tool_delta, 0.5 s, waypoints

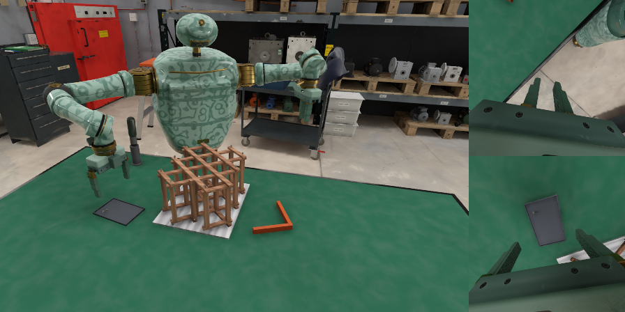R -395 510 752, 0 100 0, 43 0 90, 110. L 285 361 1025, 0 100 0, -33 0 94, 26. Base. Camera 628, 1 47 88, 100 -2 0

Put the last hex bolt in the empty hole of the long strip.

R499500605501500497500 L500500500 B500500500
